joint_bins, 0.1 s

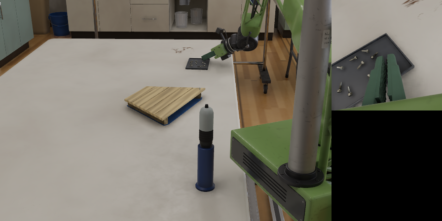R joints 16 64 84 103 47 36, 1108 -123 775, 67 54 -50, 63 -78 0, 6. Torso joints 619. Base. Camera -717 714 1381, 86 -31 -39, -35 -94 -2

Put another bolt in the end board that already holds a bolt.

126 123 132 124 122 131 0 128 128 128 128
